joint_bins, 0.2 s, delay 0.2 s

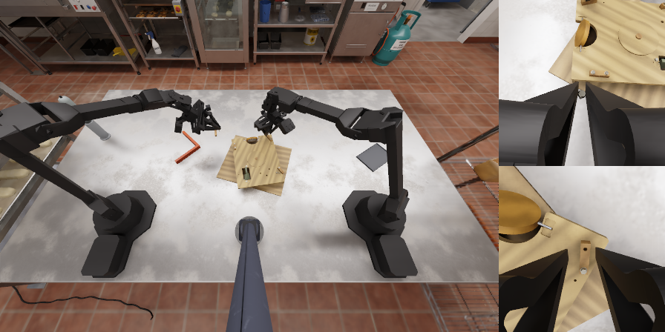R joints 47 38 64 0 79 10, 417 -88 826, 0 0 -100, 60 -80 0, 24. L joints 34 8 106 42 45 -72, 387 132 897, 8 -64 -77, -99 -15 2, 6. Head 0 60. Camera -93 0 1412, 50 0 -87, 0 -100 0

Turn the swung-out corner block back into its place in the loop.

128 128 130 128 126 136 80 128 128 128 128 128 128 0 128 128
